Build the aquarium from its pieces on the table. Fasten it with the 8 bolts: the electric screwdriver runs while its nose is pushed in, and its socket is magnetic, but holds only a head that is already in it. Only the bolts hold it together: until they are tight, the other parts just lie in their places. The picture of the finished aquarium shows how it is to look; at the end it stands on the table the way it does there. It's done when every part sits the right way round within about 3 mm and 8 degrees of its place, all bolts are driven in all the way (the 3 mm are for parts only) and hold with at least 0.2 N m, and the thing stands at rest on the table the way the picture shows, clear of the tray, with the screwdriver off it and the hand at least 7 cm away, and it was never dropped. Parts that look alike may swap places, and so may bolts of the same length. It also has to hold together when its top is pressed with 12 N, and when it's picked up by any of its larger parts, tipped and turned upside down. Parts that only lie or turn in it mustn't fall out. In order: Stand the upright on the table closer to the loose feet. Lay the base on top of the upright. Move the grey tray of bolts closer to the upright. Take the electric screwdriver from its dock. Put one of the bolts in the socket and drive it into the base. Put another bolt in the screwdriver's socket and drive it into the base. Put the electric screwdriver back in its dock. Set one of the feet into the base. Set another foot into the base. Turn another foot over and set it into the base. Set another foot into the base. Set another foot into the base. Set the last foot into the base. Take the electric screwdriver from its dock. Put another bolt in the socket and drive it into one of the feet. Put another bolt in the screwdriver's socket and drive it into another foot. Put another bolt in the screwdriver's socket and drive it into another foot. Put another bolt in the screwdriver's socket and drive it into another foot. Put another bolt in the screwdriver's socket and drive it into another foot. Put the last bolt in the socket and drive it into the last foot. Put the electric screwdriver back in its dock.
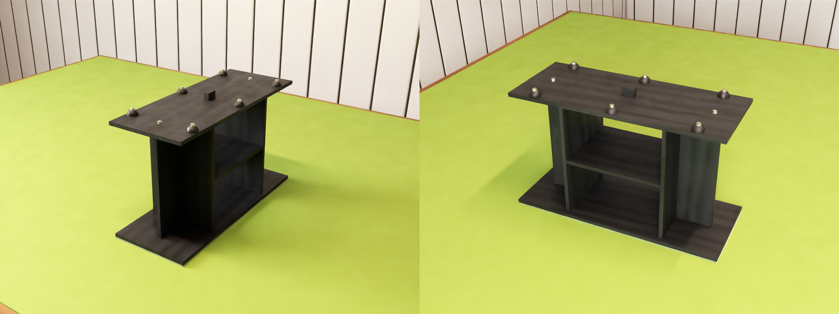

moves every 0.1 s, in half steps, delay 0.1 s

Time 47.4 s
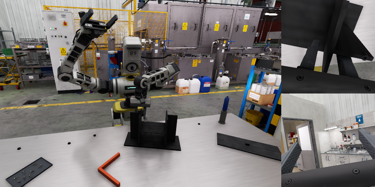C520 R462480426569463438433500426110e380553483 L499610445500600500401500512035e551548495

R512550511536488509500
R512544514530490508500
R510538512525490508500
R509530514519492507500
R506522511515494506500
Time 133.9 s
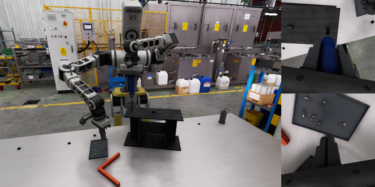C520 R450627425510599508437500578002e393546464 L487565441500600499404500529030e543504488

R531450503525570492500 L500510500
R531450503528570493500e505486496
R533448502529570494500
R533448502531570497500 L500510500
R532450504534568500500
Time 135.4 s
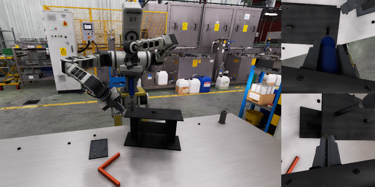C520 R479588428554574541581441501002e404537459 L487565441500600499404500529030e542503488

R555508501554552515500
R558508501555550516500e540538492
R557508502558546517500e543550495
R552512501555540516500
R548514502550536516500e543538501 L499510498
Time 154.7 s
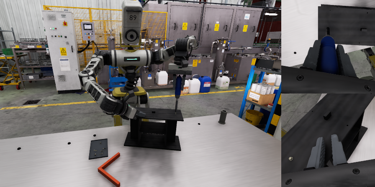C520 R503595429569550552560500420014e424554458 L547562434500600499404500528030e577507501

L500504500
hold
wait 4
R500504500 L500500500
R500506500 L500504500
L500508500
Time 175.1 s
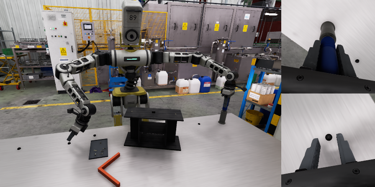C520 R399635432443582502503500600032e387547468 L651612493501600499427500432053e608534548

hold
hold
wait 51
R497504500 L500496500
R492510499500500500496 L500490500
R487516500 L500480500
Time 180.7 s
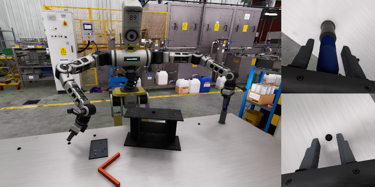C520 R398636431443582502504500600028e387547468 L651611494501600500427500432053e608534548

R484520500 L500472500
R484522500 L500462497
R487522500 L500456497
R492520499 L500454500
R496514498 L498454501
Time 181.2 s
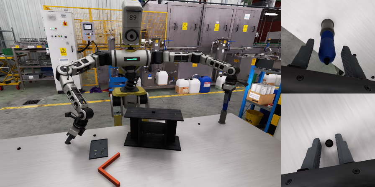C520 R395642431443582502504500600028e387550469 L651600493501600499427500432053e608532551

R500510500 L500454500
R500506500 L500454500
L500458500
L500462500
L500472500
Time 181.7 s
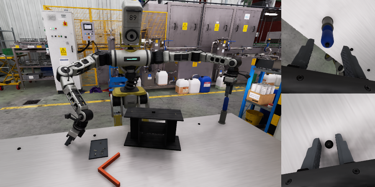C520 R394644431443582502503500600028e387551468 L650588494501600499427500432053e608530553

L500482500
L500492500
hold
L500500500
R500500500500500500496
hold
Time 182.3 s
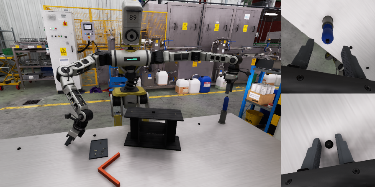C520 R394644431443582502503500600028e387551468 L650586494501600500427500432053e608530553

R500502500500500500496
hold
R500500500500500500496
hold
R500500500500500500496
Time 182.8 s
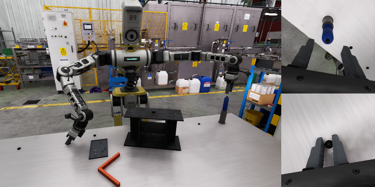C520 R394644431443582502503500600016e387551468 L650586494501600500427500432053e608530553

hold
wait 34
R500496500 L494496499499504498500
R500488500 L489492499499512496496
R506478501502496499500 L477490498502524493500
R513470500502492496500 L468492496504534492496
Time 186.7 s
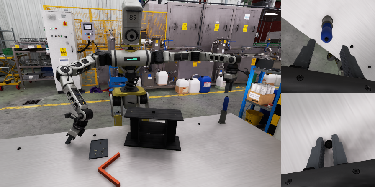C520 R395641431443582502502500600015e386550469 L648584493504600499420503439049e608530555

R526460500505484493500 L458500496504546489500
R541450500507476489500 L451508494506558485496
R557446500508466485500 L448526494509564482500
R570444499510458484500 L446544495512568483496
R578442500510452484500 L449558495514570483500
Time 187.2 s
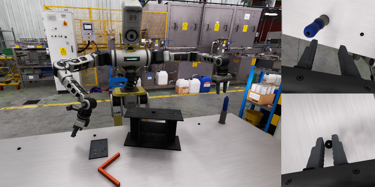C520 R408627431453588493475495597015e382542470 L634589492519598500402518491037e608533562

R584440501507448484500 L452566496517568483496
R585442499506446485500 L452570496520568483500
R586442496504444486500e508468494 L451572494522566482500
R585440499501444489500 L451572494523566484500e502502467
R587440501498444488500e512470493 L452572493526566484500
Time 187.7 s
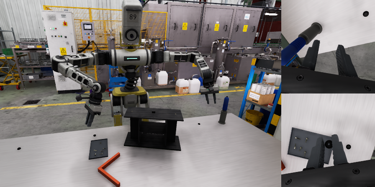C520 R432610431474594477429497570015e383534469 L621609490536593502422529556033e609534557

R585440502495444491500 L454572494528564484500
R585436499494446492500 L452568493530562483500
R585438499493446495500 L451566494531560484500
R585442499489444496500 L452564496531556484500e488526432
R588450500486444499500 L461556496528548487500
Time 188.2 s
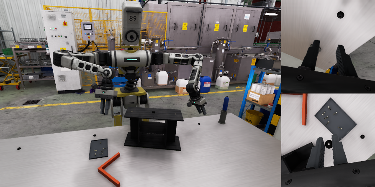C520 R455594431496593463403505524015e389527466 L608628489551586503473514595033e607540540

R590460498483446498500 L469546497525538490500
R588476500482450500500 L479532497518526493500
R585488499480452501500 L486520499512516495500e493518482
R577502501481458503500 L493510501506508498500
R564510502484468503500
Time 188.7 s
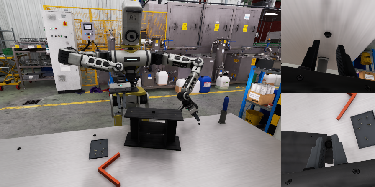C520 R479588431515585450403503476015e400525461 L603636489557582503496499600033e604545531

R545512501488478502500
R527508501491484502500
R513504500
hold
hold
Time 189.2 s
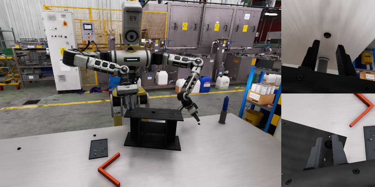C520 R486590431520582446407500464015e405526459 L602636488557582503496499600033e604545531

hold
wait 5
R502502499e502494499
R502504496
R502510490
R503514487
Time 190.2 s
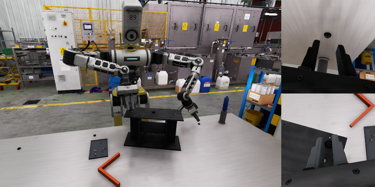C520 R487591430520582447407500464015e406526459 L602636488557582503496499600033e604544531

R504514486
R506516485
R505514488
R504512492
R500510497
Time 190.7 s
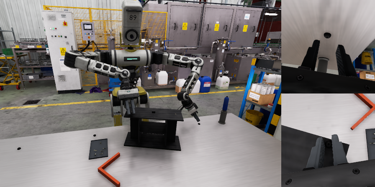C520 R488595427520582447407500464015e408529458 L602636488557582503496499600033e604544531

R499506498
R500504500
hold
R500502500
R500500500500500500515
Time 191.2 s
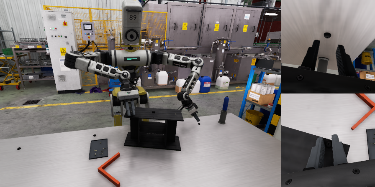C520 R488596427520582446407500464015e408529458 L602636488557582503495499600033e604544531

R500500500500500500508
R500500500500500500496
hold
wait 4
R500500500500500500503
hold
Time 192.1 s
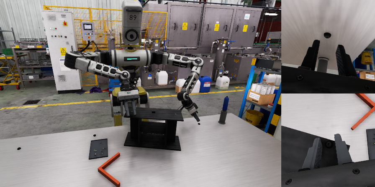C520 R488596427520582446407500464025e408529458 L602636488557582503495499600033e604544531

hold
R500500500500500500496
hold
hold
hold
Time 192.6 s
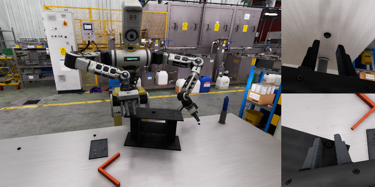C520 R488596427520582446407500464024e408529458 L602636488557582503496499600033e604544531

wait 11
R500498500 L504504499
R498492501 L509508498500502500496
R498486504 L514516498
R498480504 L519522497
R498476504 L519522497
R498478504 L514522498
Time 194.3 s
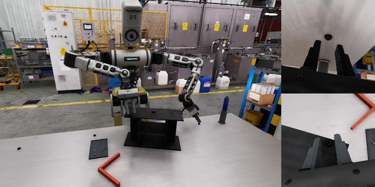C520 R487592427520582446407500464024e407527458 L606640488557582503496499600029e604546531

R500484503 L508518501
R498488501 L504512499
R498494501 L502508499
R500498500 L500506500
hold
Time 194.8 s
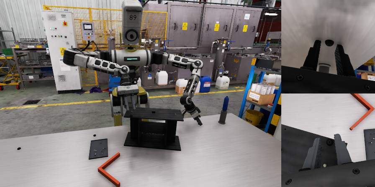C520 R487589428520582446407500464024e406526459 L608644488557582503496499600029e603548530

hold
L500502500500500500496
hold
L501502502500500500496
hold
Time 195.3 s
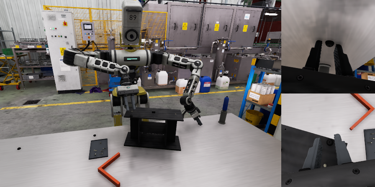C520 R487589428520582446407500464024e406526459 L608644487558582502496500600021e603548530

L500502503500500500496
hold
L501502502501500502496
hold
hold
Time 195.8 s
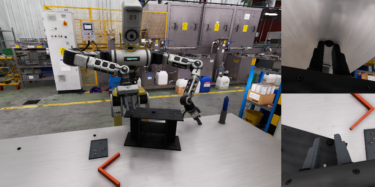C520 R487589428520582446407500464024e406526459 L608644488557582502497500600016e603548530

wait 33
R498498501 L501500502
R491494505502504499500 L501494502
R481492508502508499508 L497486500
R467492514504514499500 L489474496501506502500
R454496517506522501500 L478464492501512504500
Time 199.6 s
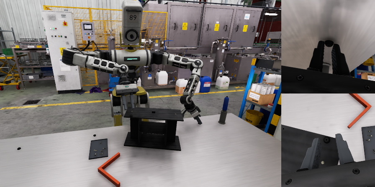C520 R483588430518583447405501470032e403525460 L607641488557582502498499600016e604546531

R442506525507530502500 L464454488504520507500
R435522528508534501500 L449448483506530511500
R431542529508538501500e476512509 L432444478506540513500
R431556529507540502500 L420442476504548515500e506476511
R433566529504540502500 L416442477503552513500
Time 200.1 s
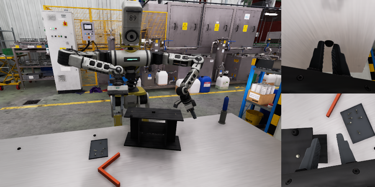C520 R465596437500586450400501503032e396528462 L591626483546588488531497595016e606540535

R435574528503540503500 L411440475503554510500
R435576528501540504500 L411442475501554507500
R435578528498540504500 L412442472498556507500
R433578529497540503500 L410440471495556507500
R433576529495538504500 L415440467494554502500
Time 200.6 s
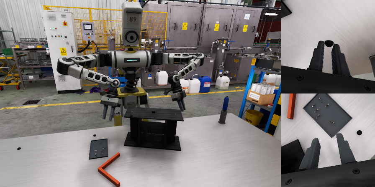C520 R447617445479586454409499541032e393541463 L566609475527591468575501566016e605534533

R436572530494538505500 L424442456492554499500
R442566525493534504500e498538510 L438444445487554497500e490470475
R451554520494528502500 L450448437486552496500
R463544518494522502500 L462454433488548495500
R475530513497516503500 L476462437488540495500
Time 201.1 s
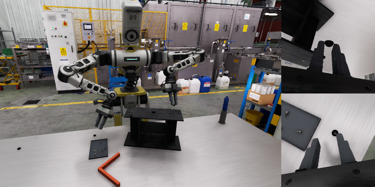C520 R432634452463582457425500566032e391551466 L550595460510586450598502522016e602527526

R487516506498508501500 L485470445489530496500
R494506502 L492480462492520496500
L496488477495512497500
R500500500500500500500
hold
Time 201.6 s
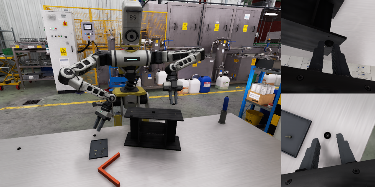C520 R430636453461582458427500569032e391553467 L548589450503582443600500504016e601525524

L500500500
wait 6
L500504497
L499508493
L499512490
L500514487
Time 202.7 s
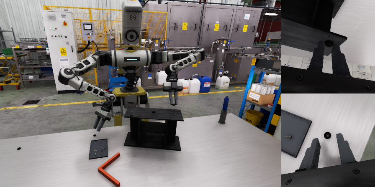C520 R430636453461582458427500568032e391553467 L548591449503582443600500505016e601526523

L501516486
L500518487
L499516490
L501512494
L500508497
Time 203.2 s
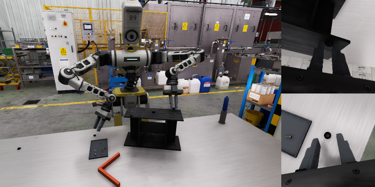C520 R430636453461582458427500568032e391553467 L548595446503582443600500505016e600528520

L500506500
hold
L500502500
hold
L500500500500500500515
L500500500500502500508
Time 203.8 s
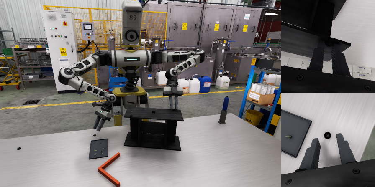C520 R430636453461582458427500568032e391553467 L548596446503582443600500505016e600528520

hold
L502500499500500500500
hold
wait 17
R499500498
R496504495 L500496503
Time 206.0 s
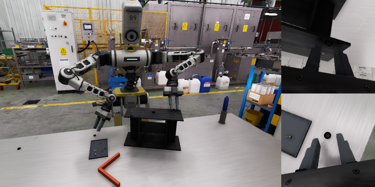C520 R430636453461582458427500568032e391553467 L548596446503582443600500504024e600528520

R492512491500500500496 L500490503
R488518486 L500484503
R487522485 L501480504
R488524486 L499478506
R491522489 L498478504
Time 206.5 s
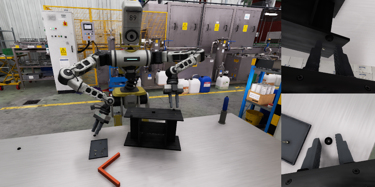C520 R427641449460582458427500568028e390554467 L548592447503582443600500504024e600526522

R498516494 L500484503
R500512497 L501490502
hold
R500504500
hold
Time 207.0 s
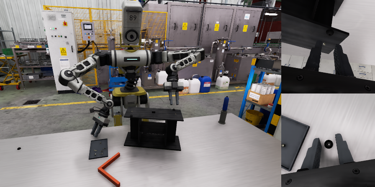C520 R427644448461582458427500568028e391556468 L548589448503582443600500504024e601525523

hold
R500502500500500500496
hold
R500502500500500500496
hold
R500502500502500499496
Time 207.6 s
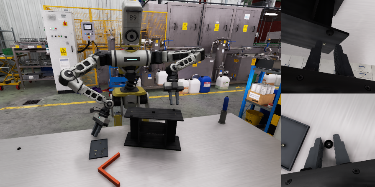C520 R427644448460582458427500568021e391556468 L548589448503582443600500504024e601525523

hold
R500502500500500500496
hold
R499502498500500500496
hold
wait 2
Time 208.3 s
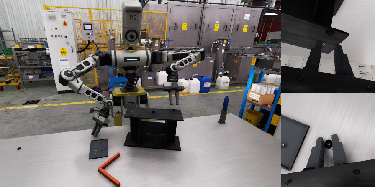C520 R427644448461582458427500568016e391556468 L548589448503582443600500504024e601525523

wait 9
R499498498 L493498498500498503500
R500492500 L486494499501498507506
R504478499501502494500 L472484497501496517500
R509464498501506489500 L456474495502494527500
R517450496503510479500 L440466493505492537500e494490489
R527438495506512466500 L424460493507490546500
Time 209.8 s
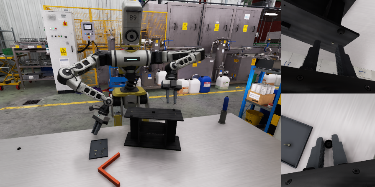C520 R428638448465585460429504571015e386551469 L540585447491583444598516508030e600524521

R538426492510518455500 L413452492508488550500
R545416491514526444500 L408448493511488554500
R552408491518530438500 L407444491513490557500
R558404491523532434500 L406444490516490557500e484500474
R559404490529532434500e463470536 L409442490518490556500
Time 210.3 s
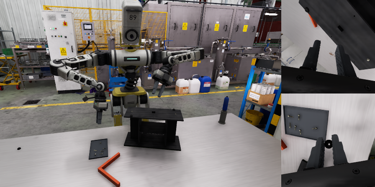C520 R440615446503597475455524586016e371540480 L516571444457575450577560523030e596524515

R558404488533532436500 L411440490516492554500
R559400487535530439500 L414442491518492553500
R558398488538528440500 L417446491519494551500
R558396488544528440500 L425454492519496544500
R558396488548526442500 L438462494515498537500e478510474
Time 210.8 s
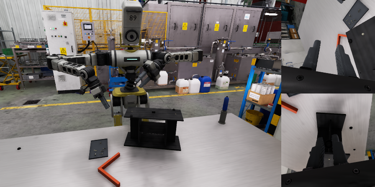C520 R456587443555584497494507600016e367536485 L491555442427554457538583541030e590528506

R555400491549522446500 L455470496512498527500
R550402492550518451500 L472480497507498518500
R545412491547514456500 L486490499503500510500
R538428492537510464500e513504484
R529448497528506474500
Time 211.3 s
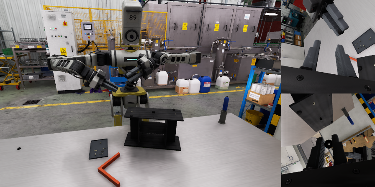C520 R470561440587547514505463593015e370538481 L482549441419543460521585548030e587530503

R519464497520502483500
R510482499512500490500
L500500500
R500500500
hold
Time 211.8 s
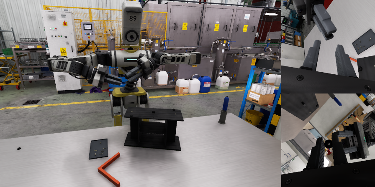C520 R473554439592535518502450587015e371538480 L482549441419543460521585548030e587530503

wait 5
L496502498
L492504496500500500503
L487508490
L480512485500500500496
L474512485
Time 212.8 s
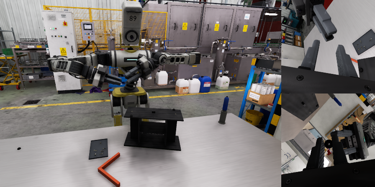C520 R473554439592535518502451587015e371538479 L480551439419543460521585548031e584531500

L474512485
L478508489
L483506496e487490490
L489504499
L493502501
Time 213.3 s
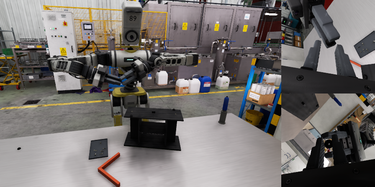C520 R473554439592535518502451587015e371538479 L474553437419543460521585548028e580530496

L497500500
hold
L500500500500500500496
hold
hold
